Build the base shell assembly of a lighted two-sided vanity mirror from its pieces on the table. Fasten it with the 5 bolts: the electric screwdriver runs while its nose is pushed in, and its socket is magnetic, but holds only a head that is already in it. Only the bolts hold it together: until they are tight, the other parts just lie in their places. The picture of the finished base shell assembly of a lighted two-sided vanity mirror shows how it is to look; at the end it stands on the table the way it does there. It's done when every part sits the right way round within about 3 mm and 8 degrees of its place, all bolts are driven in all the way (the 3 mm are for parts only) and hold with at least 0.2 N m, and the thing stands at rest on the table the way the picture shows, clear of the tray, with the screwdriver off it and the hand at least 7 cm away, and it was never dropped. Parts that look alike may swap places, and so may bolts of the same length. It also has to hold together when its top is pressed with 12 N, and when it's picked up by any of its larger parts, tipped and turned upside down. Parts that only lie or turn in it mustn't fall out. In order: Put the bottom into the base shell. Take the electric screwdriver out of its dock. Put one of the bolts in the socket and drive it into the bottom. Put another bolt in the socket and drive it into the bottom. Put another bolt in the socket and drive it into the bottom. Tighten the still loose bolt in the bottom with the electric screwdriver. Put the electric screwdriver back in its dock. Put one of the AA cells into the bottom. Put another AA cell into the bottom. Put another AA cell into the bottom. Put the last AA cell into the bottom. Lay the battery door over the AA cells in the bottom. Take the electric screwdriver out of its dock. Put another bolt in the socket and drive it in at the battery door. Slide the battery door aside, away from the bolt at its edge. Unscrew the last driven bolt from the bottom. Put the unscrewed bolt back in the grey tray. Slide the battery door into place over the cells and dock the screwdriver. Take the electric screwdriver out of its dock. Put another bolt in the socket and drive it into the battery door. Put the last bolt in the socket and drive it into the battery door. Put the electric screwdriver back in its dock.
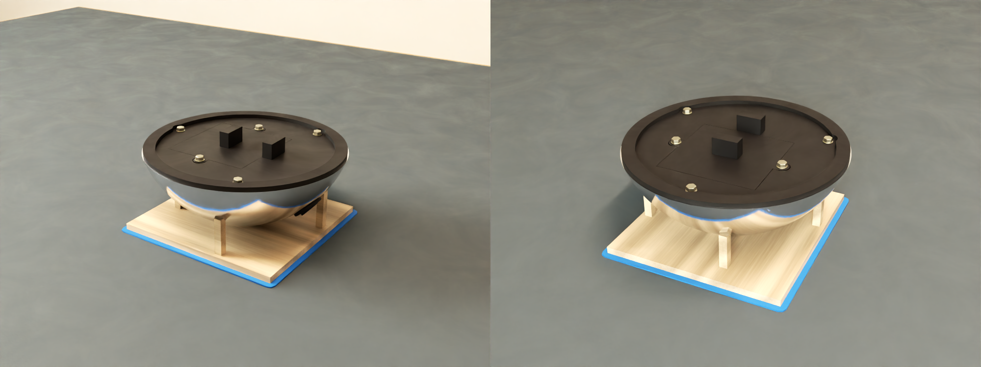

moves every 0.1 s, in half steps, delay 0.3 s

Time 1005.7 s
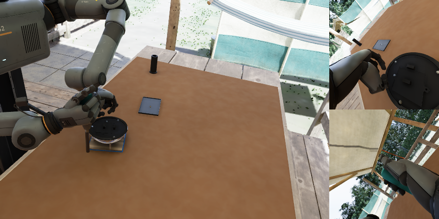C534 R460600411542465584586485451000t571593578i524539590m506527575r488526569e329618383 L454661466500600503441503419004t517468607i525440609m506456575r487460567e456569521

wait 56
L502504493
L505508483
L505512477
L505512477
L503510484
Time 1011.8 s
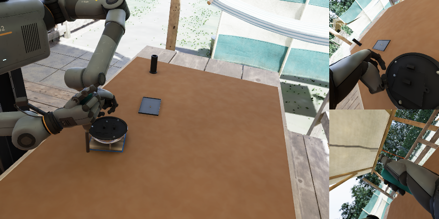C534 R461600411542465584586485451000t571593578i524539590m506527575r488526569e329618383 L454661465501600503441503419004t517468607i525440609m506456575r487460567e456569520

L502506495
L500506500
L498506501
L498504501
hold
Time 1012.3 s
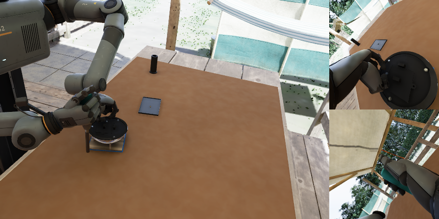C534 R461600411542465584586485451000t571593578i524539590m506527575r488526569e329618383 L455664461501600503441503419004t517468607i525440609m506456575r487460567e455572516

hold
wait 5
L501500502
L501502502
L500504500
L500504500
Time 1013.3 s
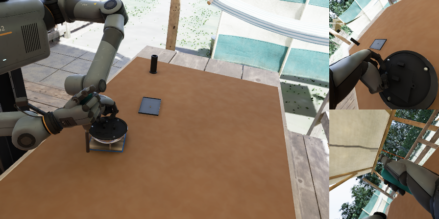C534 R461600411542465584586485451000t571593578i524539590m506527575r488526569e329618383 L455665461501600503441503419004t517468607i525440609m506456575r487460567e455573516

hold
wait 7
Lt500494500i500505500
hold
Lt500494500i500505500
Li500505500
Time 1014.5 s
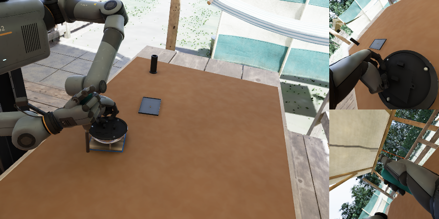C534 R461600411542465584586485451000t571593578i524539590m506527575r488526569e329618383 L455666461501600503441503419004t517468607i525440609m506456575r487460567e455573516

Lt500497500i500505500
Lt500501499i500501499
Lt501499498i500502497m500500498r500500497
Lm500500497
Lt501497499i500503499r500500497
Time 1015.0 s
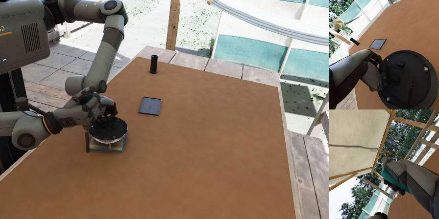C534 R461600411542465584586485451000t571593578i524539590m506527575r488526569e329618383 L455666461501600503441503419000t517463608i525446609m506456575r487460567e455573516

Lt500497499m500500497r500500497
Lm500500497r500500497
Lm500500497r500500497
Lm500500497r500499498
hold
Lr500499499
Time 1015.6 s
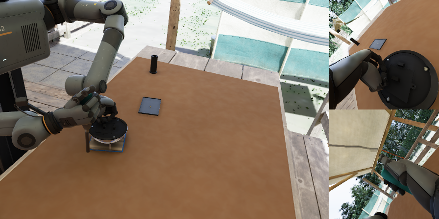C534 R461600411542465584586485451000t571593578i524539590m506527575r488526569e329618383 L455666461501600503441503419000t517462607i525446609m506456570r487459562e455573516

Lm500500499
hold
hold
hold
Li500504498
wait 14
Lt501497500
hold
hold
hold
hold
hold
hold
hold
hold
hold
hold
hold
hold
hold
Lt501497498
hold
hold
hold
hold
hold
hold
hold
hold
hold
hold
Lt501496498i500505497m500500499r500500499
Lm500499498r500499498
Lt501495498
Lm500499498r500499498
hold
hold
Lm500500499
hold
hold
hold
hold
hold
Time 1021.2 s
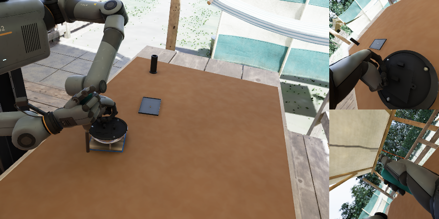C534 R461600411542465584586485451000t571593578i524539590m506527575r488526569e329618383 L455666461501600503441503419000t517462608i525446609m506455563r486457557e455573516

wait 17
L500500500500492500500
L500500500500480500500
L500500500500472500500
L501500502500470500500
L501500502500470500500
L501500502500470500500
L498500501500468500500
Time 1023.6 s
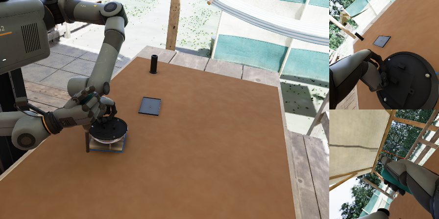C534 R460600411542465584586485451000t571593578i524539590m506527575r488526569e329618383 L456666461501600503454503411000t517462608i524447609m506455563r486457557e455575515

L499500503500468500500
L501500502500470500500
L501500502500470500500
L500500500500470500500
L502500499500470500500t503495497
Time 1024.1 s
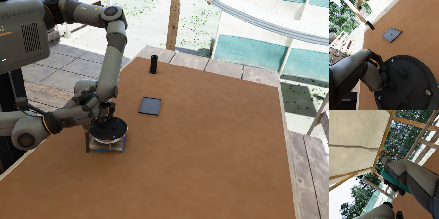C534 R460600411542465584586485451000t571593578i524539590m506527575r488526569e329618383 L456666461500600503482503402000t516463608i524447609m506455563r486457557e455579515

L504500499500468500500t502496498i500503499
L502498499500468500500
L498500501500508500500
hold
hold
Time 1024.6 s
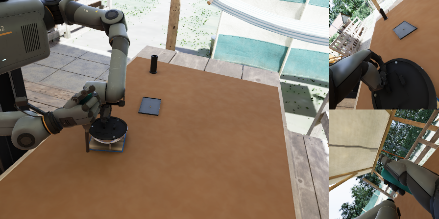C534 R460600411542465584586485451000t571593578i524539590m506527575r488526569e329618383 L457666462499600503514503401000t516459606i524450608m506455563r486457557e456583515

hold
hold
hold
Lt501500500i500500499m500501503r500501503
Lt501503501i500496501m500502507r500501505
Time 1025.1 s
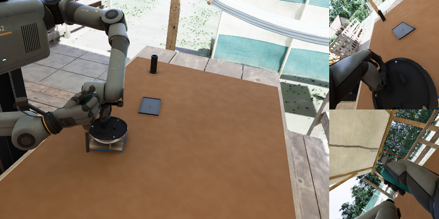C534 R461600411542465584586485451000t571593578i524539590m506527575r488526569e329618383 L456666462499600503504503400000t516459606i524450608m506455563r486457557e455582515

Lt501505501i501494501m500499508r500502508
Lt501505501m500501508r500502507
Lt500506501m500500505r500501505
Lt501506501
Lt501506502
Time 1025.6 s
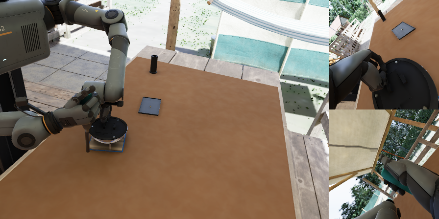C534 R460600411542465584586485451000t571593578i524539590m506527575r488526569e329618383 L456666462499600503504503400000t517460606i525445609m506456571r487459563e455582515

Lt501506502m500500501
Lt501507503
hold
Lt500507503
Lt500508503
hold
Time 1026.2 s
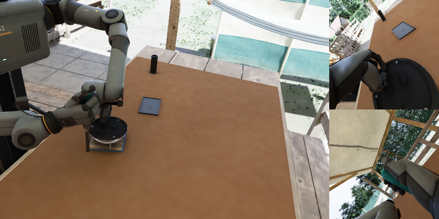C534 R460600411542465584586485451000t571593578i524539590m506527575r488526569e329618383 L456666462499600503504503400000t517462606i525443609m506456575r487459567e456582515

hold
Lt500508503
Lt500509503
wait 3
L502498493t501509503
hold
Lt501509503
hold
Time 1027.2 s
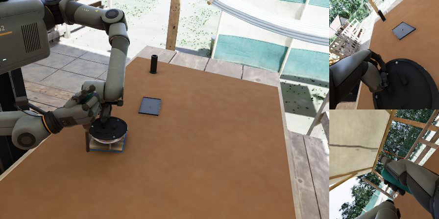C534 R460600411542465584586485451000t571593578i524539590m506527575r488526569e329618383 L456666463499600503504503400000t517463607i525443609m506456575r487459567e456581516

Lt500509503
L502502495500502500500
L502502495500520500500
L504500494502540499500
L499500498500494500500
hold
